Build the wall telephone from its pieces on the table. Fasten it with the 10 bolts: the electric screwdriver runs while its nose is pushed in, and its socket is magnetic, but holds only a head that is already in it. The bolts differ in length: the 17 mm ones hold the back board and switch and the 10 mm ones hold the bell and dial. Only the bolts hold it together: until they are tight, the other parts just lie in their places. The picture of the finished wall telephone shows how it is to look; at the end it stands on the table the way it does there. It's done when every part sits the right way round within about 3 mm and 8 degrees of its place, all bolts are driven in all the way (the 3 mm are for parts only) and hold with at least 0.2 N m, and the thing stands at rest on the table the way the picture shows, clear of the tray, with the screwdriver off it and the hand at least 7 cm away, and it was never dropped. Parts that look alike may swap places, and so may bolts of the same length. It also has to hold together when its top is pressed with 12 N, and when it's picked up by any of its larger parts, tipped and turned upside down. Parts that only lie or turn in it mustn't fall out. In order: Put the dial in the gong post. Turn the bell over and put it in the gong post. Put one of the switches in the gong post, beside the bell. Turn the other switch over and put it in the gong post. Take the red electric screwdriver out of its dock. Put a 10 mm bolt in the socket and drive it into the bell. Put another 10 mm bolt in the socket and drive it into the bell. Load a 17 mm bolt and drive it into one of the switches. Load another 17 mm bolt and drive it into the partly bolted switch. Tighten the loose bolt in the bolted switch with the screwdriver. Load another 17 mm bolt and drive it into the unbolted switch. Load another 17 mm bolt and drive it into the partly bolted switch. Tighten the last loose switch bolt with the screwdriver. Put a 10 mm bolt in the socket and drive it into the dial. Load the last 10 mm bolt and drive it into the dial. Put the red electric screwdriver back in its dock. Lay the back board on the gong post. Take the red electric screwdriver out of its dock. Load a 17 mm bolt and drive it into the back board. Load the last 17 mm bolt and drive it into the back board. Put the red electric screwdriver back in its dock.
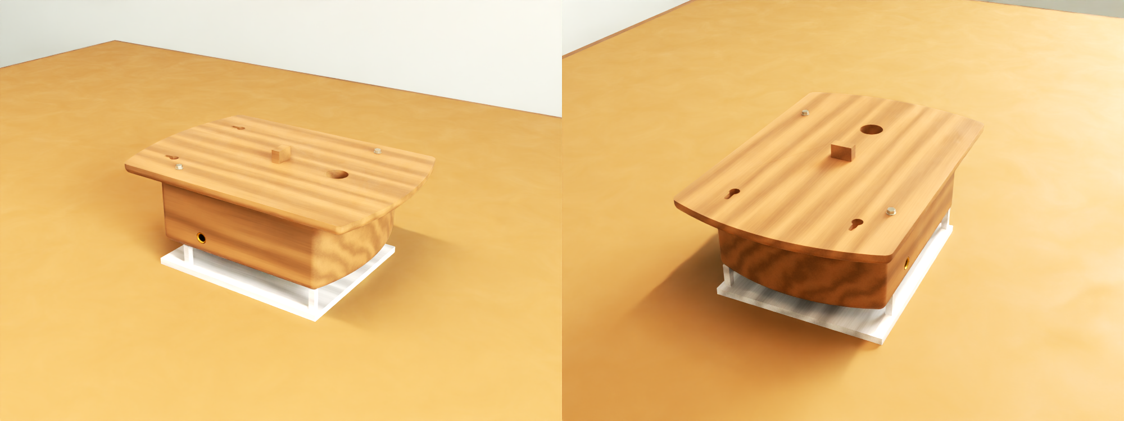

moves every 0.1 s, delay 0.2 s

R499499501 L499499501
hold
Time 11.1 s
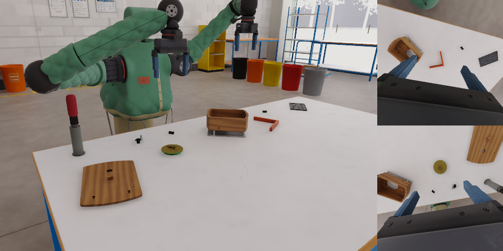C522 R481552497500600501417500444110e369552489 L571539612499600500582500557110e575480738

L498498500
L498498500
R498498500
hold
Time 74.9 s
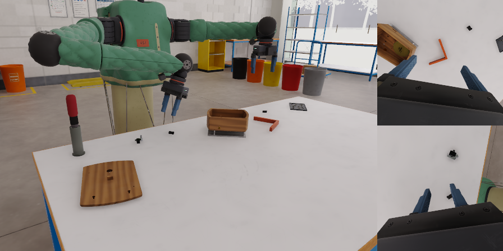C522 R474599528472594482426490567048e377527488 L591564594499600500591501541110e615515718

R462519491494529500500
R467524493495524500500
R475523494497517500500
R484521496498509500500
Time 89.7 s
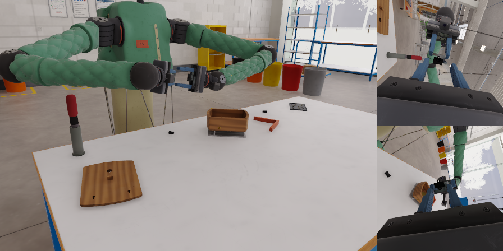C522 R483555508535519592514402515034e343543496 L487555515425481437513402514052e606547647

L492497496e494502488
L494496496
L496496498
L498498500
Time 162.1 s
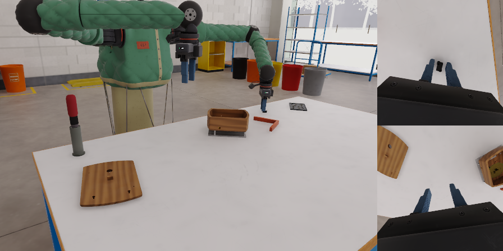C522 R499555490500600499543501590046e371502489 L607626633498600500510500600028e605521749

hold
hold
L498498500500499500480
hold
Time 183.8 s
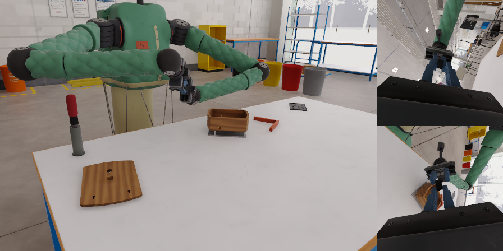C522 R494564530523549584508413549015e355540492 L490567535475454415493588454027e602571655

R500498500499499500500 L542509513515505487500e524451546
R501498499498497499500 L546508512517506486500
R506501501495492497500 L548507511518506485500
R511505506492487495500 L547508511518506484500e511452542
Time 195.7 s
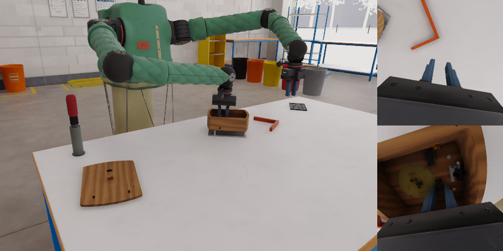C522 R539617562498600499401498513022e433543500 L623589574499600501592500539027e616496695

R498468500 L516503533500506500540
R494463498 L520505542500507500540e500522534
R487463495500500500540e491480494 L522505545500508500540
R478469490 L523505547500507500533
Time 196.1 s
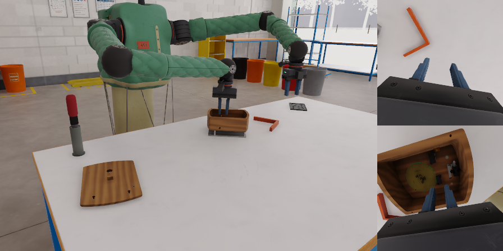C522 R539606562498600499401499513022e433538499 L629591586499600501595500533063e616499705

R469476486500499500500 L523504545500506499500
R459483482 L523506546500506499500
R455486479500499500500 L523505544500506500500
R454488478500498500500 L523505545501505500500
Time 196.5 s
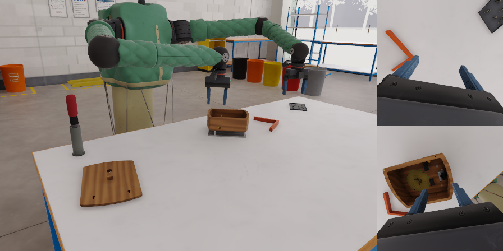C522 R528594557499600499401499512062e423530495 L639594607500600501597500522100e613507725

R454488479501497501500 L523505545501505499500
R454487479501497501500 L524506546500504500500
R453486479500498500500 L524506547500503500500
R453486479500497500500e450490498 L524505547500503500500
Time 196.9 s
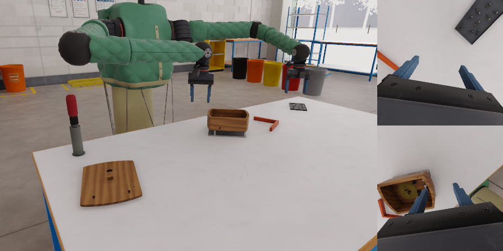C522 R508589547499600500400499509062e401527489 L649597627500600502599500514100e608513741

R454487479500496501500 L523505545500503499500
R454487479500496501500 L524505545500502499500
R454488479500496500500 L523506543501502500500
R453487479500496500500 L522504540e493509513
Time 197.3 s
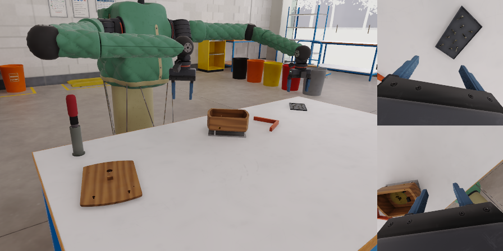C522 R488583538499600499400499504062e377522488 L660600647500600501599500510100e602517755

R453488480500496500500e449493510 L517503533500501500500
R454487480500495500500 L511501523e497505505
R454486478500494500500 L505500514
R454488480501494501500e452495517 L501500506
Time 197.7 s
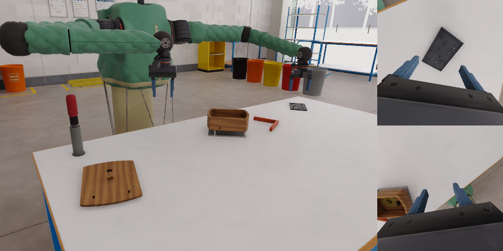C522 R468578528500600499400499497062e351520491 L669602664500600501600500508100e597521764

R454485479501494501500
R454486480500494500500 L499499501
R453487480500493500500
R453488480500493500500
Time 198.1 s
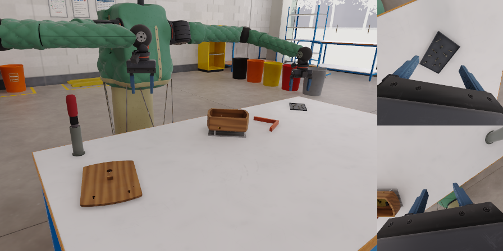C522 R448572518499600500401499487062e327517499 L670603666500600502600500508100e596523765

R455488480500493500500e460496526
R453487478500492500500
R454487478500492500500
R452487478500492501500
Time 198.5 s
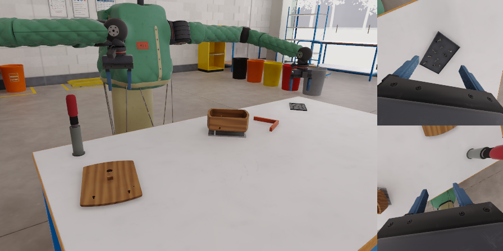C522 R428567509500600500403500476062e305516512 L670603666500600502600500508100e596523765

R452487479500491501500
R452488479500491500500
R456490480501491500500
R460493482500491500500 L499499501
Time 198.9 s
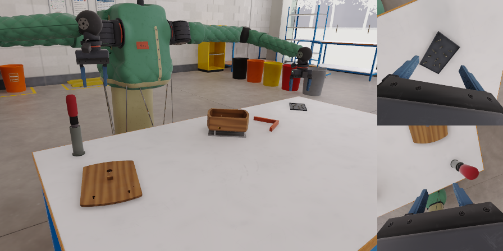C522 R408562499500600500407500464062e288517526 L670603666500600502600500508100e596523765

R467498485500493500500
R476504490500495500500
R486508494
R493508497
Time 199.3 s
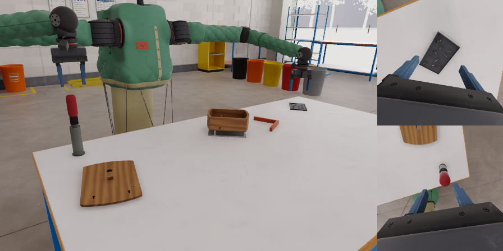C522 R392560491500600501412501453062e277518537 L670603667500600502600500508100e596523765

R498506499
hold
hold
hold
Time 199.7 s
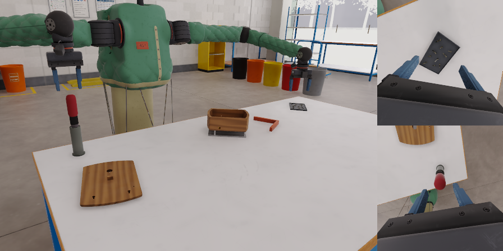C522 R390563489500600501412501452062e275518540 L670603666500600502600500508100e596523765

hold
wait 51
R499502501 L499500500500503499500
R499507501 L499504501500506500460
R498514501 L498511502500512500460
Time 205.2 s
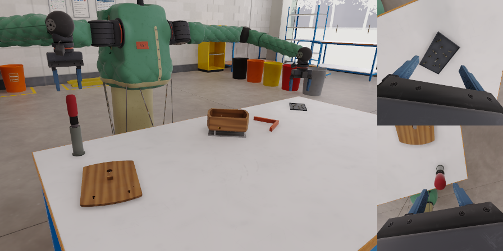C522 R390563490500600501412501452062e275518540 L670603667500600502600500508100e596523765

R498521501 L497517502500519500460
R499529501 L496523502500525500460
R499534501 L497526503500528500460
R499532500 L497525503500526500467
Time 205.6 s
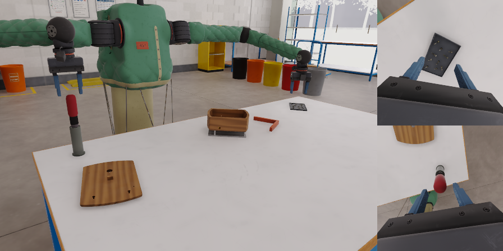C522 R390570490500600501412501452062e275519540 L670609667500600502599500490064e596523764

R499527500 L497521503500521500500
R499517501 L497514502499514500500
R499508501500500500460 L498507501499508500500
R499503501500500500460
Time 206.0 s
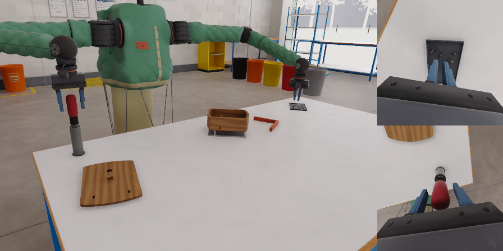C522 R390584490500600501412501452062e275520540 L669620668500600502588501453013e597523763

R499501500500500500460 L499499501
R499499500500500500460
hold
R500499501500500499500
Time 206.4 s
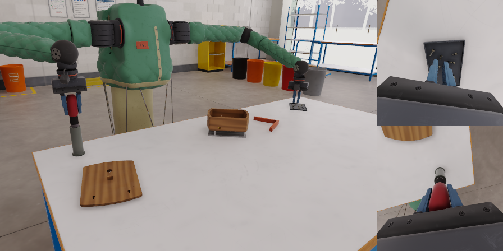C522 R390586490499600501412500452035e275520539 L669622668500600501585500447013e598523762

hold
hold
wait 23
R500498501 L499500500
R500495501 L499504500
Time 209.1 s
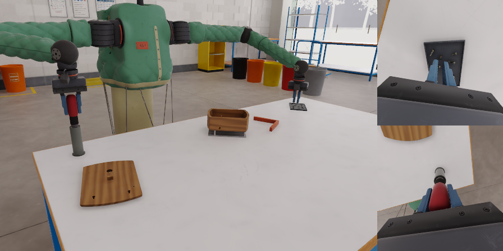C522 R390586490499600501412500452035e276520539 L669622668500600501585500447013e598523762

R500487501 L499508501
R499473501 L499508501
R498460501 L499507500
R499453501 L499504500
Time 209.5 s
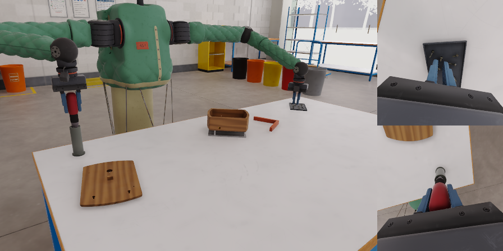C522 R390583490500600501412501452035e275520539 L669626668500600502585501447013e598523762

R499450500 L499502501
R499448500
R499454500
R500467500
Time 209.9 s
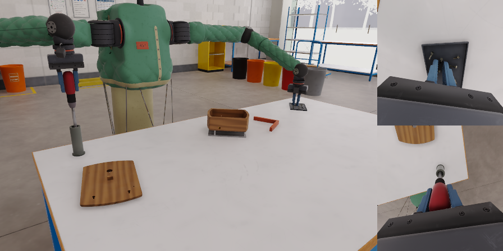C522 R390562490500600501412501452035e275519540 L669627668500600501585500447012e598523761

R500480500
R499490500
hold
hold
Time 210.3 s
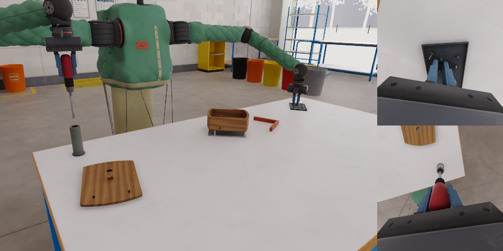C522 R390550490500600501412501452035e276517538 L669627668500600501585500447012e599523761

hold
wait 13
L499500500500500499488
hold
hold
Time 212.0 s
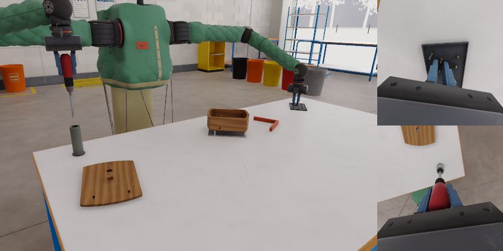C522 R390550490500600501412501452035e276517538 L669627668500600501585500447012e598523761

hold
hold
L499500500500500500500
hold
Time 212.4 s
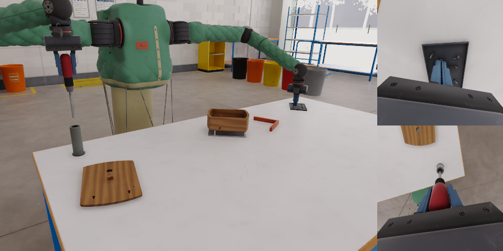C522 R390550490500600501412501452035e276517538 L668627668501600502585500447001e598523761

hold
hold
hold
hold
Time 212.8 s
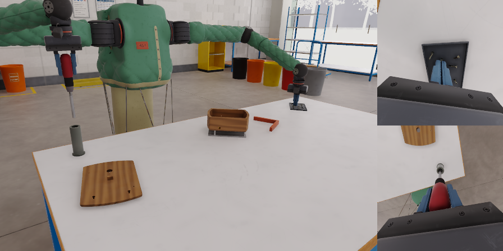C522 R390550490500600501412501452035e276517538 L668627668501600502585500447001e598523761

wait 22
R499497501 L499499500
R499494500 L499495500
R499488500 L498490500
R499479500 L496482497500502497500
